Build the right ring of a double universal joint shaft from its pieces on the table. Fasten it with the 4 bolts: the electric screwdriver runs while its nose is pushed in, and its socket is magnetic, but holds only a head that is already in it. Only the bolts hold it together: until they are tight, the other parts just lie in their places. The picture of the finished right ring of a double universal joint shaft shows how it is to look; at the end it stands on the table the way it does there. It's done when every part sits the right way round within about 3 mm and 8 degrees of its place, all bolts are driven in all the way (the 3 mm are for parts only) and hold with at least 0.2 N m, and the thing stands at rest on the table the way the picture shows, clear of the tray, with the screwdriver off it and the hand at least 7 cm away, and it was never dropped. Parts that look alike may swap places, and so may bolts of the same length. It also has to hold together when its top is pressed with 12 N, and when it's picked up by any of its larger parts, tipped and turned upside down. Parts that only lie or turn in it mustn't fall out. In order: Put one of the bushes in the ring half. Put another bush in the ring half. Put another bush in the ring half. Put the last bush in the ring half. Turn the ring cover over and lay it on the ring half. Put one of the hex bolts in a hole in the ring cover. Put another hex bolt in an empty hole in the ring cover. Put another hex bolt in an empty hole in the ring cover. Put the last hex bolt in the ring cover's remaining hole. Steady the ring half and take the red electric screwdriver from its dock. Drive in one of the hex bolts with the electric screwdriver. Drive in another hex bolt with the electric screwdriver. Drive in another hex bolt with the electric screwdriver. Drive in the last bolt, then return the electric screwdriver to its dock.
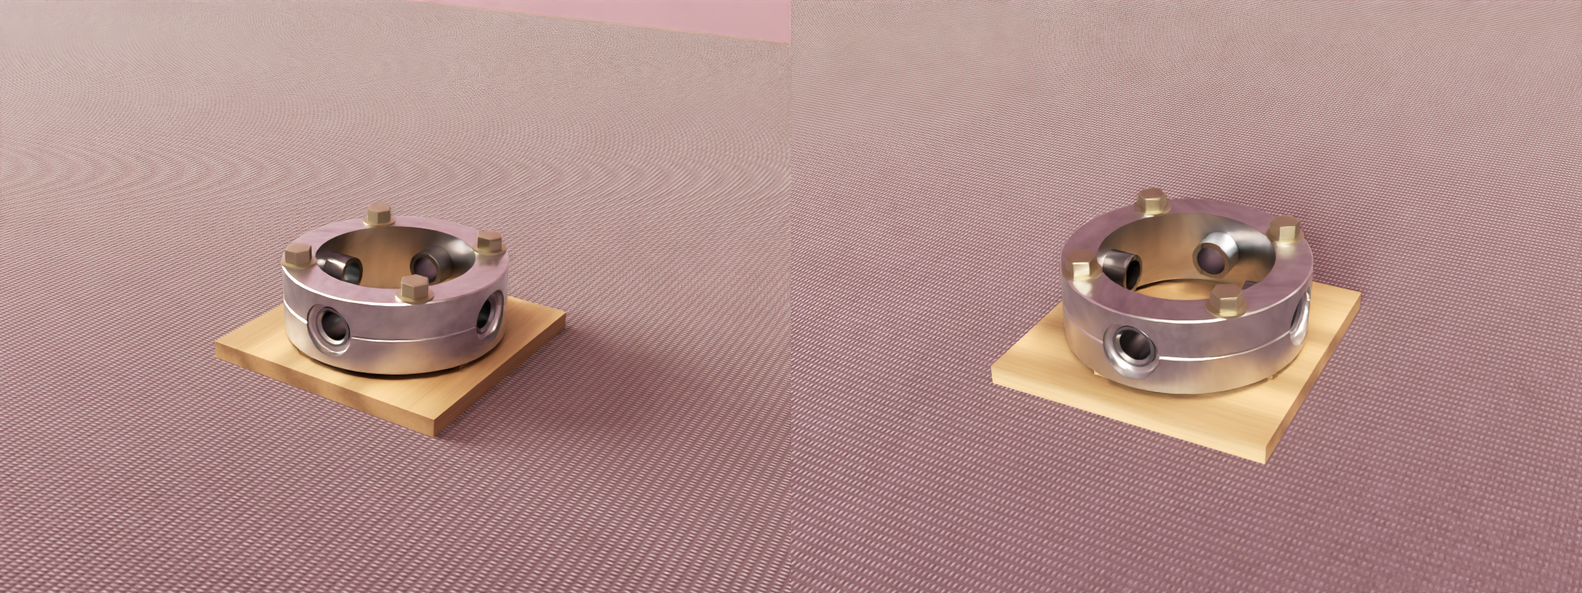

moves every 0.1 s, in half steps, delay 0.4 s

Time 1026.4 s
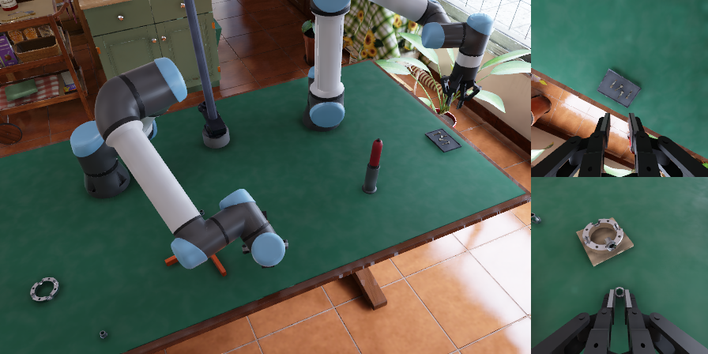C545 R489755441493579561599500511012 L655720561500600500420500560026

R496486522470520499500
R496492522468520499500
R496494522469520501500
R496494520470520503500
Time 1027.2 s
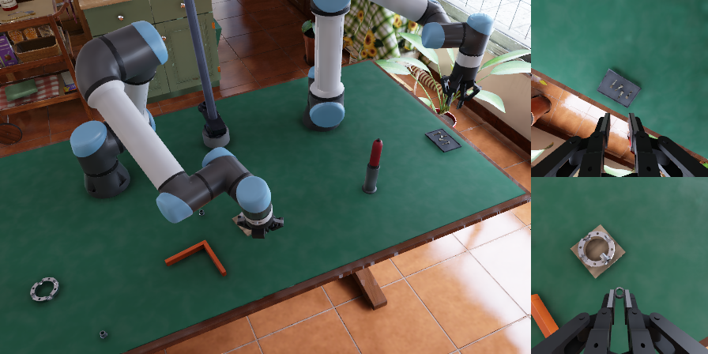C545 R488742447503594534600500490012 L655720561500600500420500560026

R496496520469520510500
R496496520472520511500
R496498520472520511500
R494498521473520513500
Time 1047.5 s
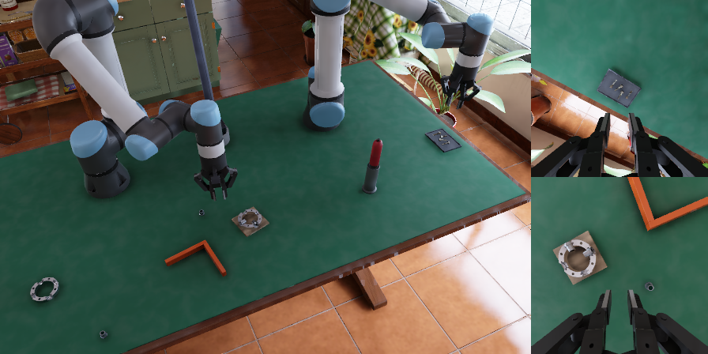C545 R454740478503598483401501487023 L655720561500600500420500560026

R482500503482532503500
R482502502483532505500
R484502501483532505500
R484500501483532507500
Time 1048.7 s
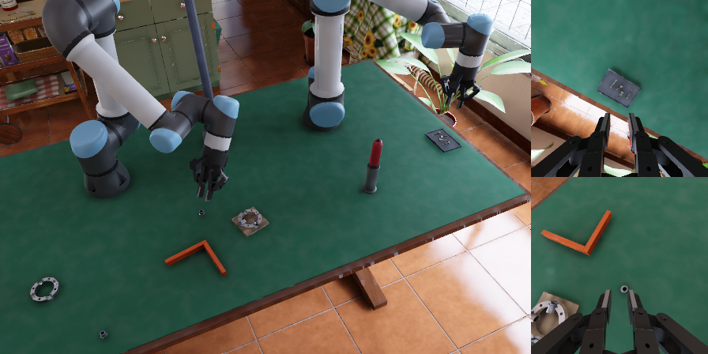C545 R442740480468584456419501559023 L655720561500600500420500560026

R500522500501502502500
R501510502
hold
R500500500
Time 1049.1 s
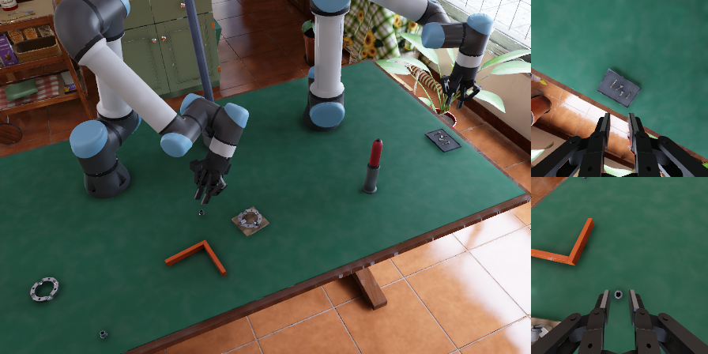C545 R440745480457579457430501571026 L655720561500600500420500560026

hold
hold
hold
hold
hold
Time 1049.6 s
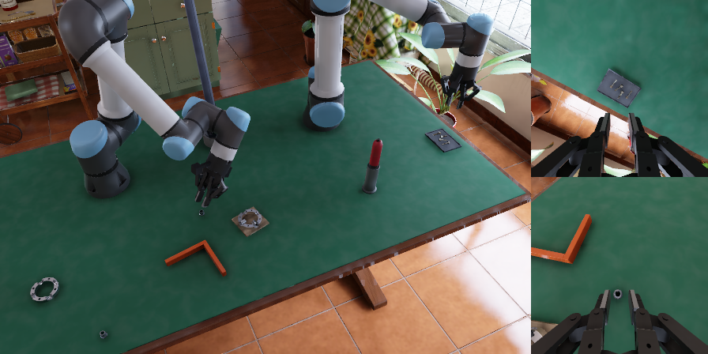C545 R440748480456579457430500571026 L655720561500600500420500560026

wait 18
R500506500
R500514500
R501526497
R501536496
R499534498
R500522500
R502510499
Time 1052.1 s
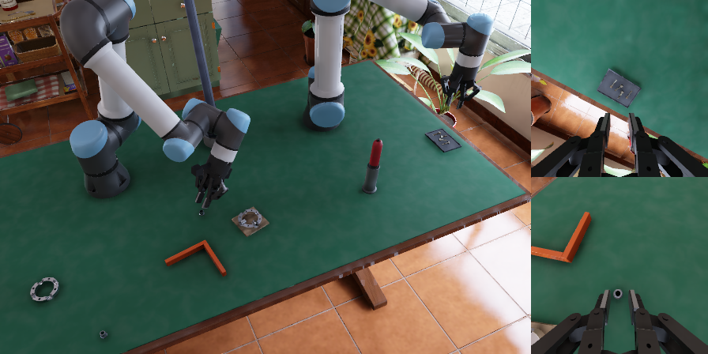C545 R440750480456579457430500571026 L655720561500600500420500560026

R502506499
hold
hold
hold
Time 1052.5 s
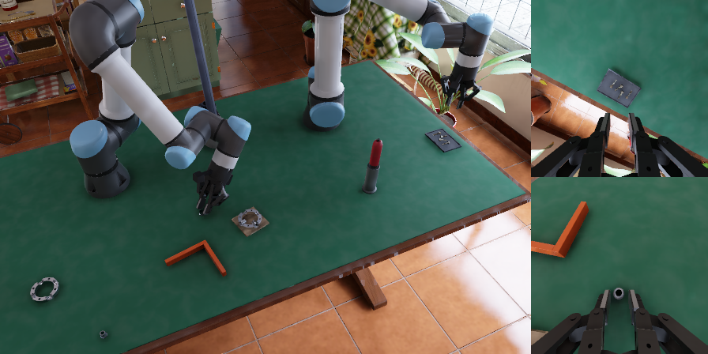C545 R440756480456579457430500571026 L655720561500600500420500560026

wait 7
R501502502
hold
R500500500500500500481
hold
hold
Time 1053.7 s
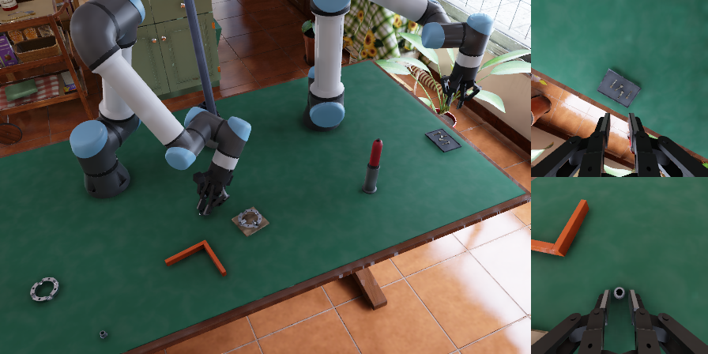C545 R440756480456579457430500571026 L655720561500600500420500560026

hold
hold
hold
hold
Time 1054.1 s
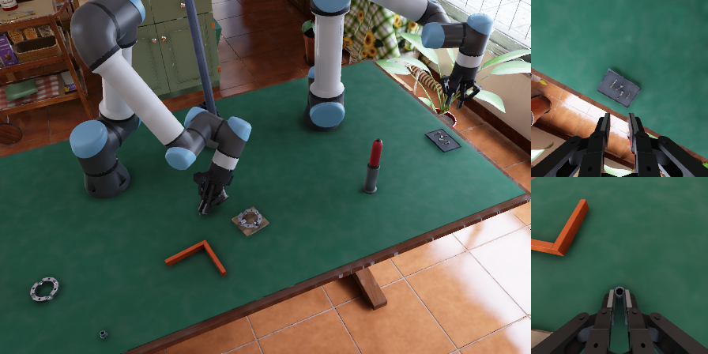C545 R440756480456579457430500571012 L655720561500600500420500560026

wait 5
R500492500
R500478500
R500456500
R503440501503500497500
R511448496511502488500
R520466492519504481500
R526482488524504476500
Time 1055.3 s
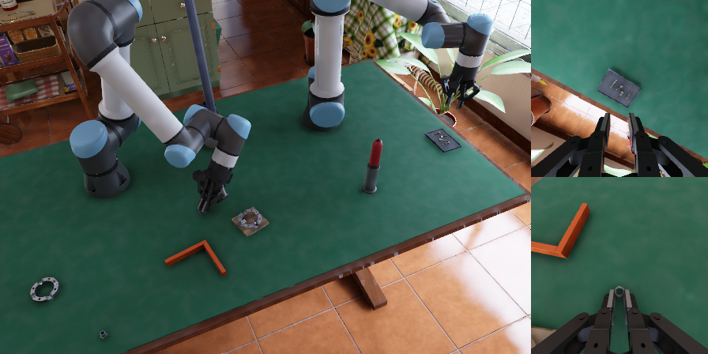C545 R440753480456579457430500571012 L655720561500600500420500560026

R528490489525502473500
R527494487525502473500
R527494487525504473500
R526494488523504474500
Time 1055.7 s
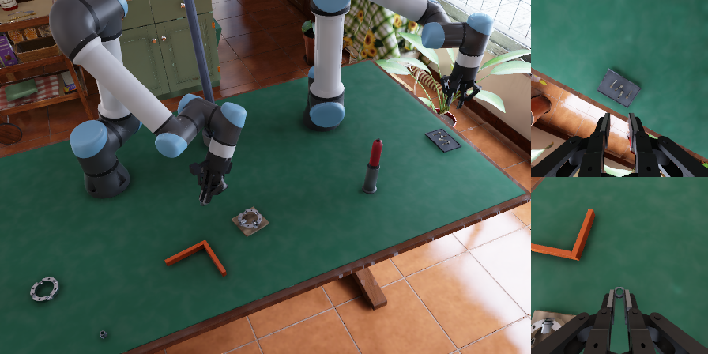C545 R444743479465587466431500572012 L655720561500600500420500560026

R527494487523502472500
R526494488523502472500
R526494488523504474500
R526494490523504474500
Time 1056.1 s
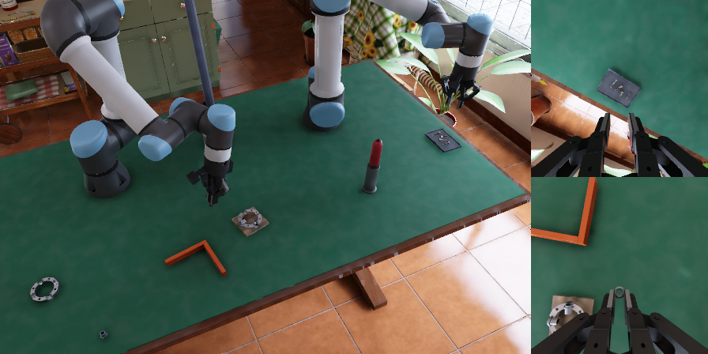C545 R450742476482597484433500574012 L655720561500600500420500560026

R528496489523502472500
R526498490523502472500
R527500492525504471500
R527500492525504471500
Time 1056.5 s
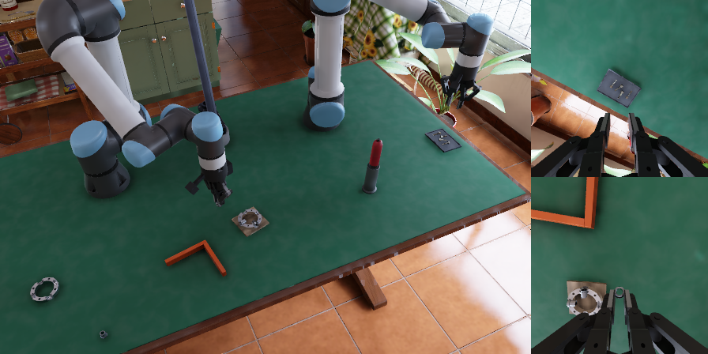C545 R456740473502600502434500575012 L655720561500600500420500560026

R526502490523502472500
R526502488523502472500
R526502490523504472500
R526502490523504472500
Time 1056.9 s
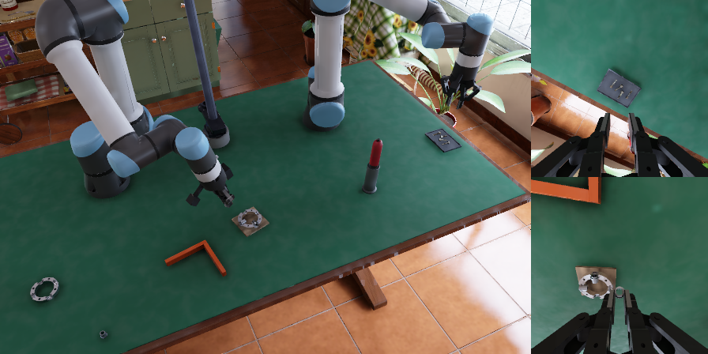C545 R462740471523595519436500577012 L655720561500600500420500560026

R524502490523504472500
R524502488523504472500
R524502488520502471500
R520512492518502476500
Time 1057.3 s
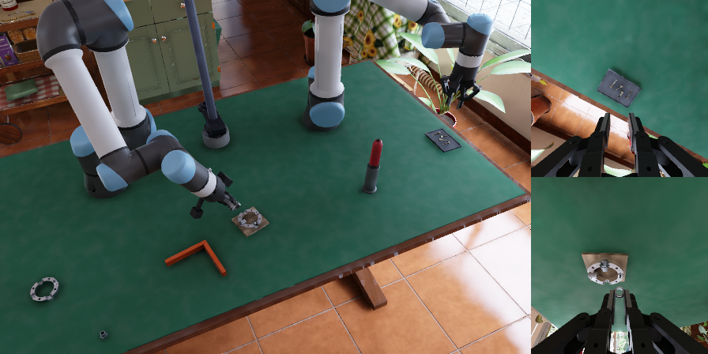C545 R468740469542584533438500578012 L655720561500600500420500560026

R515526493514502483500
R510530497507502489500
R504526501
R500516500
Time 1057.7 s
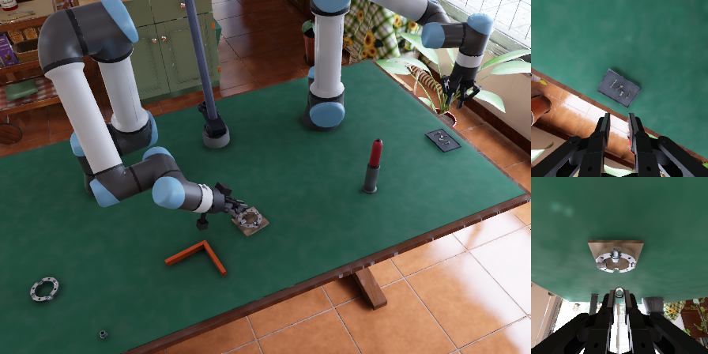C545 R473740466559568544439501579012 L655720561500600500420500560026

hold
hold
hold
hold
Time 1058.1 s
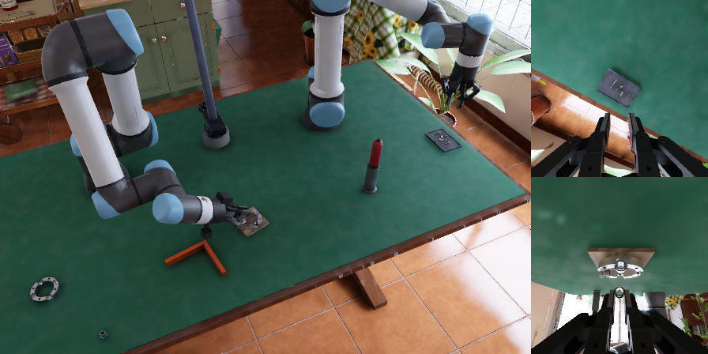C545 R475746466563561547440501580012 L655720561500600500420500560026

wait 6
R501502502
R508504506
R516508512502498499500
R525514519
R529520525
R519522519
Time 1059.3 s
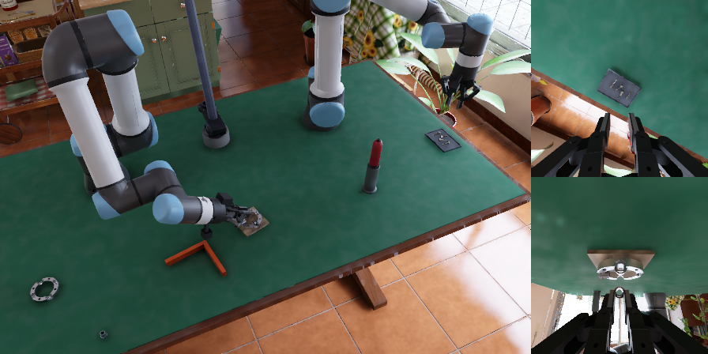C545 R475746466563562547440501580012 L655720561500600500420500560026

R504520507
R501512502
L500500500
R503502501500498500500
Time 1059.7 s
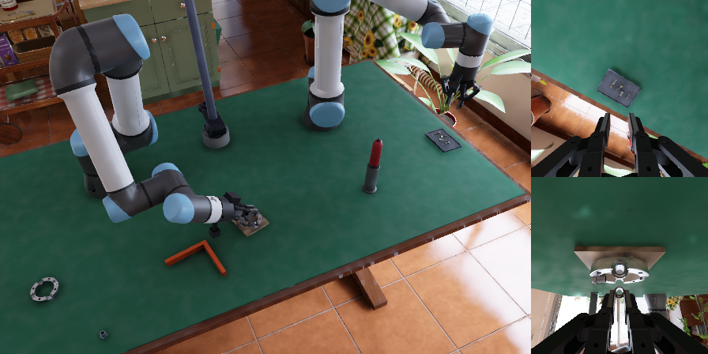C545 R480750471563561548439500579012 L655720561500600500420500560026

hold
hold
R499500498
hold
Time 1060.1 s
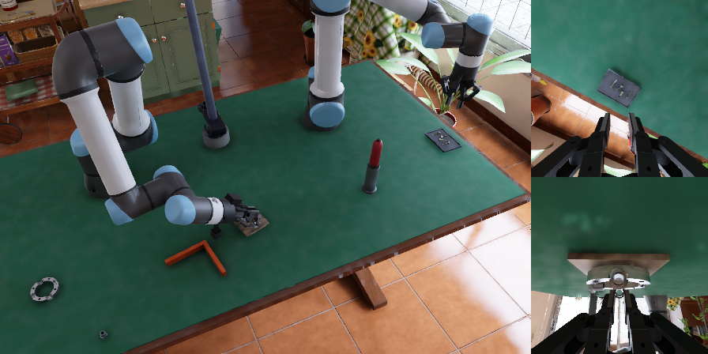C545 R480752471563561548439500579012 L655720561500600500420500560026

R499502498
hold
hold
hold
R501502502
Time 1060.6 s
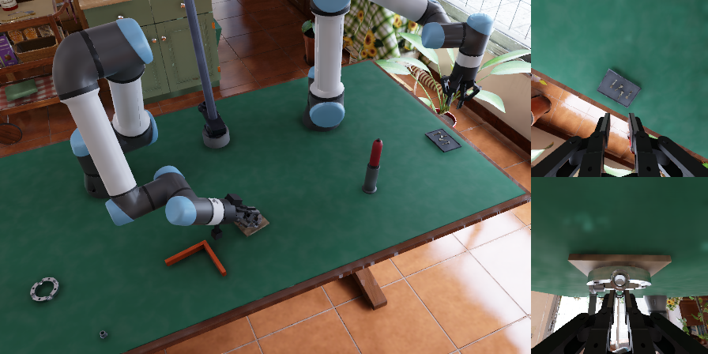C545 R481752471563561549439500579012 L655720561500600500420500560026

hold
hold
hold
R499500498
hold
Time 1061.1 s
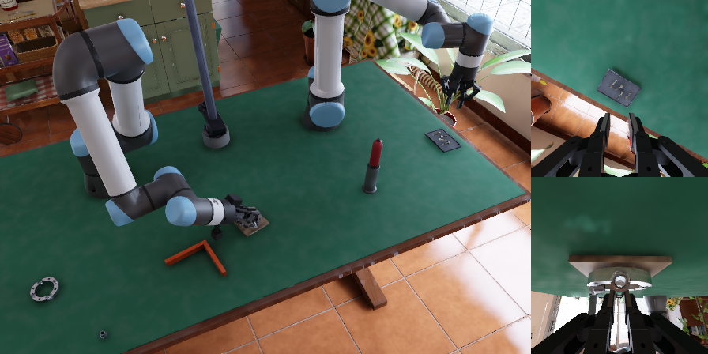C545 R481753471563561549439500579012 L655720561500600500420500560026

R500502500
hold
R501502502
hold
hold
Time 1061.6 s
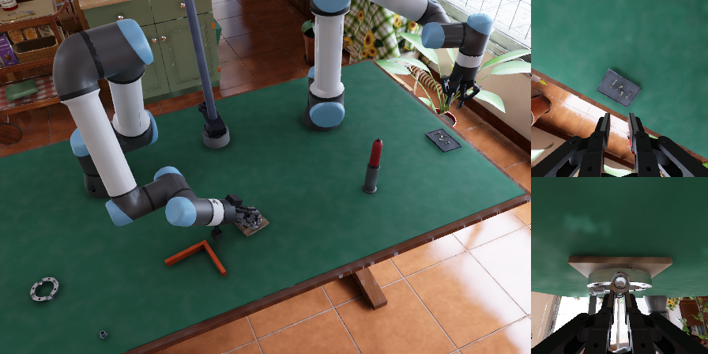C545 R480753471563561549439500579012 L655720561500600500420500560026

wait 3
R500500500500500500514
R500500500500500500504
hold
R497498499
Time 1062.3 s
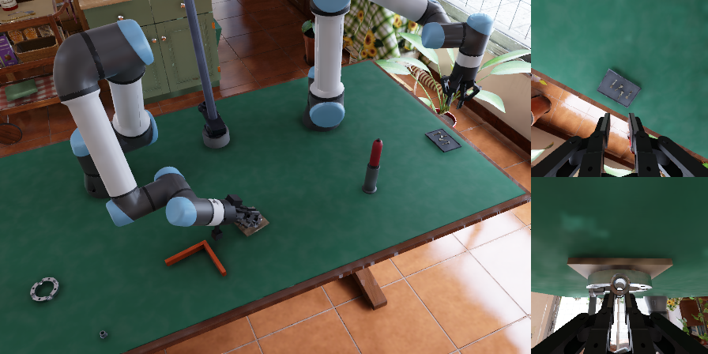C545 R481753471563561548439500579012 L655720561500600500420500560026

R494488495
R486474490
R478464482
R476464478
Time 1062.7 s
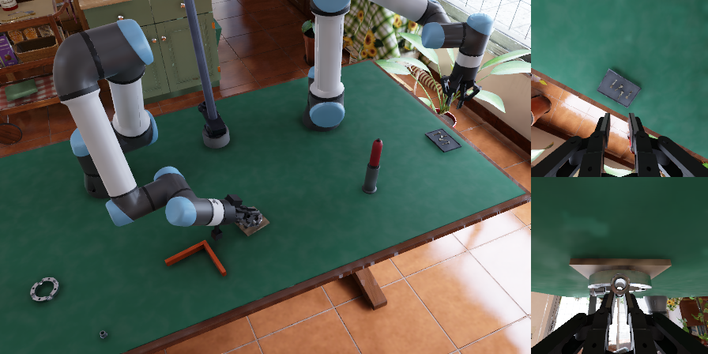C545 R480753471563561549439500579016 L655720561500600500420500560026

R480472483
R489484491
hold
hold
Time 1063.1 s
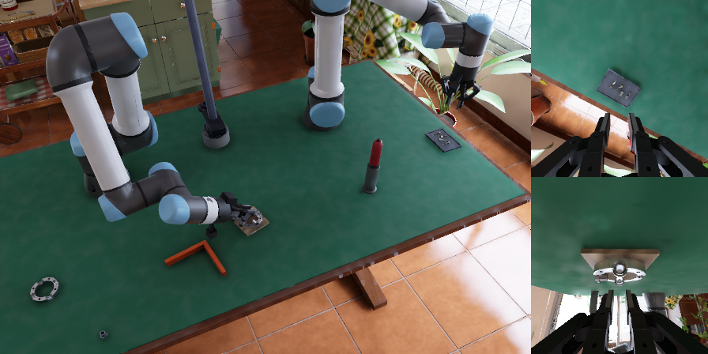C545 R477747468563561548439501579016 L655720561500600500420500560026

hold
hold
hold
hold
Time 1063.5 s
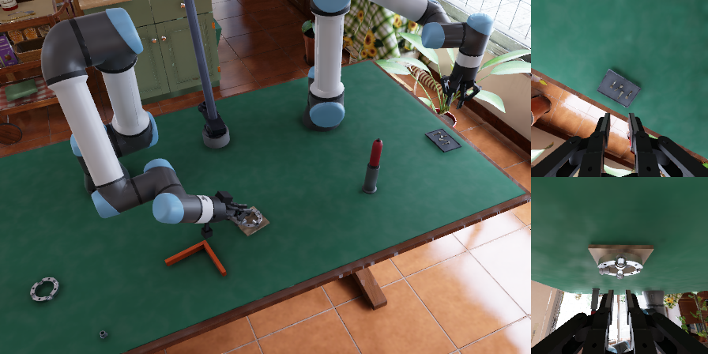C545 R475744466563561548439500579016 L655720561500600500420500560026

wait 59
R497500499
R492498494499498503500
R483494486496496508500
R470490472489494512500
R456488461486492517500
R445484450482490522500
R440484443479488526500
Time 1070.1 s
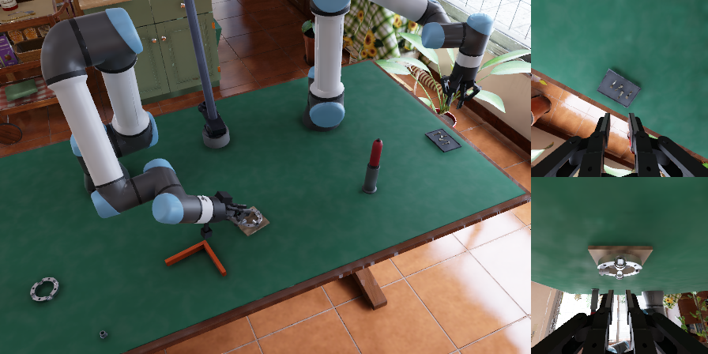C545 R474744466562561549438500579016 L655720561500600500420500560026

R436482436477486526500
R434484437477486526503
R432484437475486527500
R432484437474486525500
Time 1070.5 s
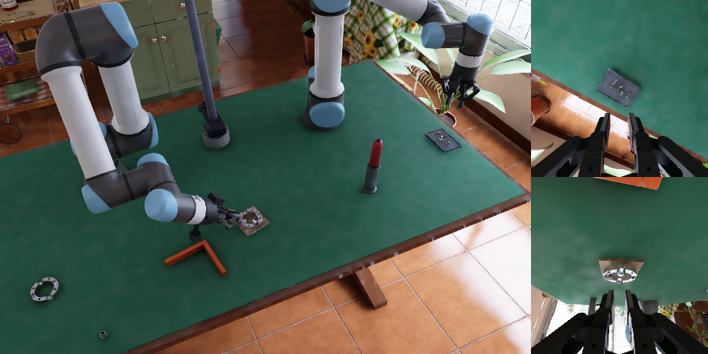C545 R465741458552573545434500575016 L655720561500600500420500560026

R432488437474486525500
R432492437474486525500
R433494435474486523500
R436496436471486522500
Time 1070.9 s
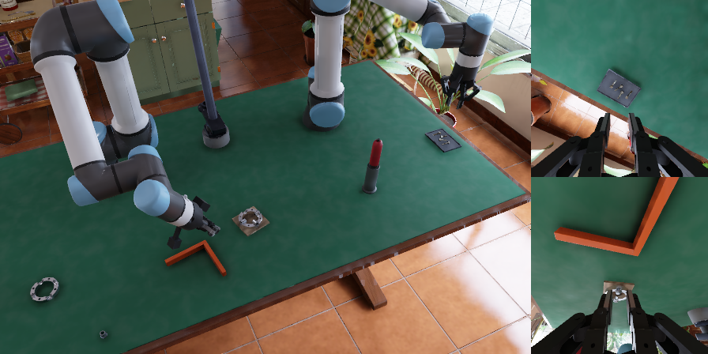C545 R451738444533588535427501568019 L655720561500600500420500560026

R433498435471486522500
R431498434471486522503
R431498434471486520500
R432498436469486520500
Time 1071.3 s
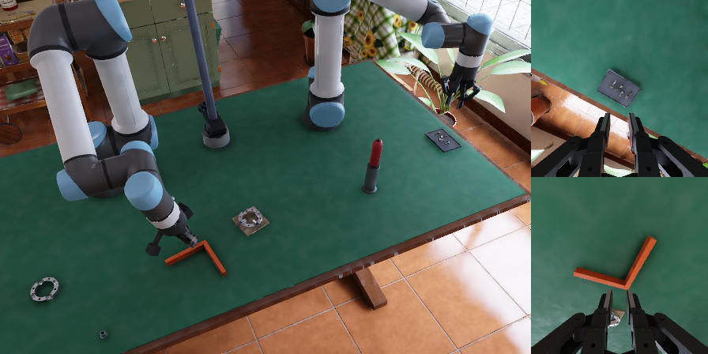C545 R436736430516597520420501560019 L655720561500600500420500560026

R433500435468488518500
R438504436467488516500
R440508435467488516500
R438512438467486516500
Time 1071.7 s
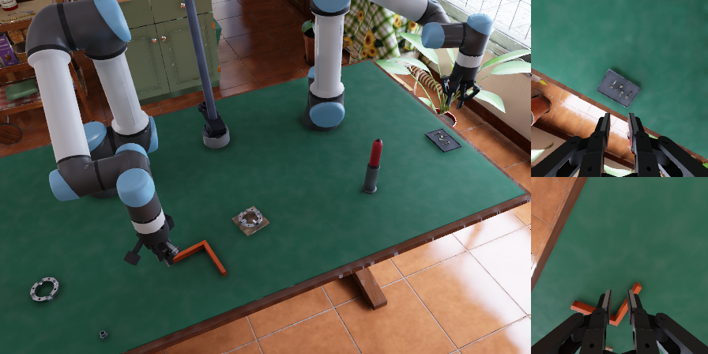C545 R421735416501600500414501551022 L655720561500600500420500560026

R434514437467486516500
R434514437467488515500
R433514435466488513500
R437518438468488512504
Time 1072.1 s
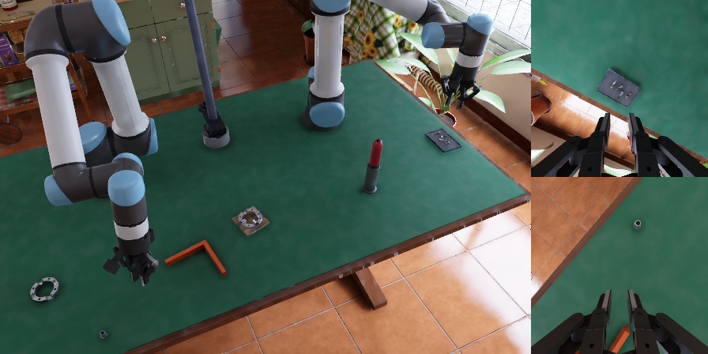C545 R408736401490597476410501543022 L655720561500600500420500560026

R452530452474490510500
R469540468481492506500
R484538484489496504500
R494528495
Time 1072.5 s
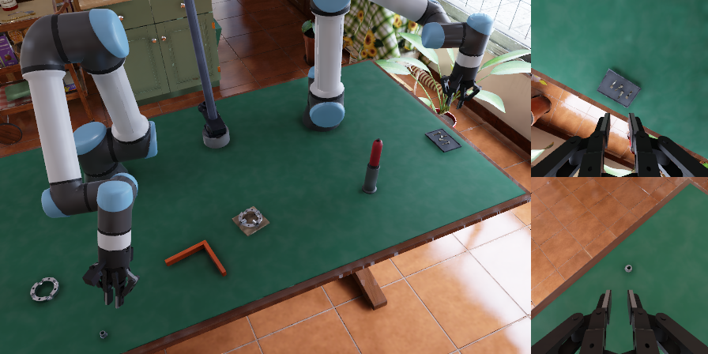C545 R393738387484587453406501533022 L655720561500600500420500560026

R500516500
R500506500
hold
hold
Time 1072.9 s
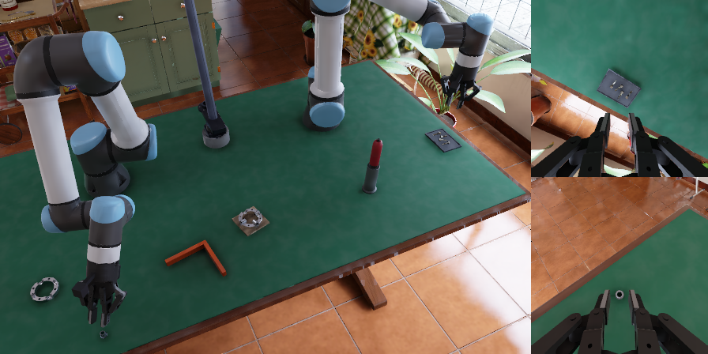C545 R386745380484579441404501528026 L655720561500600500420500560026

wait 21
R500504500
R500510500500504500500
R502520499500506500500
R504532499500510500500
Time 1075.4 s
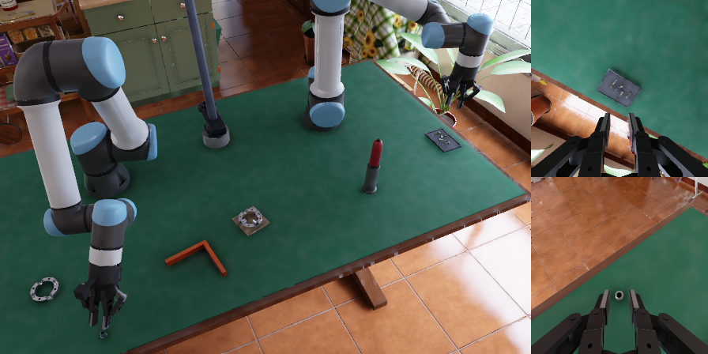C545 R386747380483579441404500528026 L655720561500600500420500560026

R504536501500510500500
R503526501
R501516502
R498508501
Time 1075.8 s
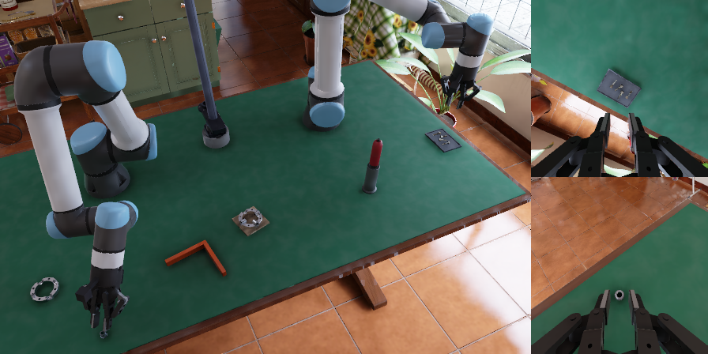C545 R386751379481579441405500531026 L655720561500600500420500560026

R498504501
hold
R500502500
hold
